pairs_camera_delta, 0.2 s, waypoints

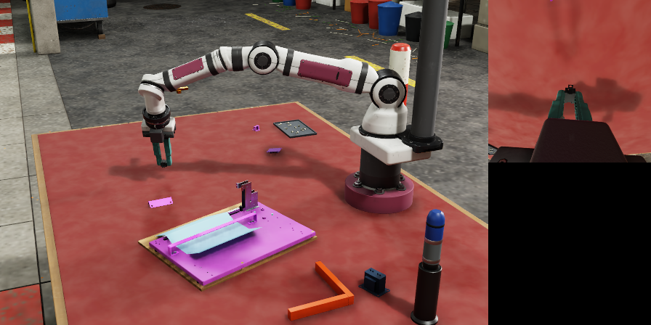R -216 -5 1673, 3 73 68, -100 -3 8, 15. Camera 1456, -2 -92 -38

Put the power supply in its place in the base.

position x=+14 y=+15 z=-50 rotation rx=-0.2 ry=+12.7 rz=+4.7 grip=-15
